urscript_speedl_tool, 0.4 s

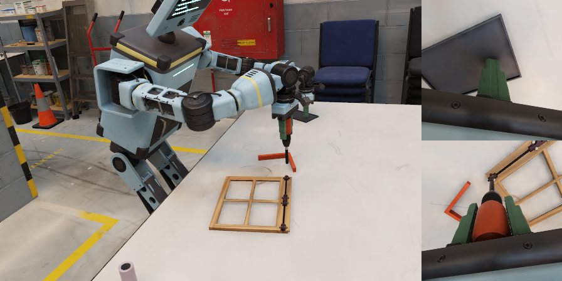R 200 560 1206, 0 100 0, -59 0 -81, 38. L 395 732 1772, -1 100 0, 2 0 -100, 0. Base. Camera 755, -5 42 91, 99 11 0

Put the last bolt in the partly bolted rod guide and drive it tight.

speedl(in_tool([0.000, 0.000, 0.000, 0.00, 0.00, 0.00]), a=5) # right
rq_move(255) # right
speedl(in_tool([-0.046, 0.006, -0.019, 0.00, 0.00, 0.00]), a=5) # left
rq_move(230) # left
set_base([0.000, 0.000, 0.000])
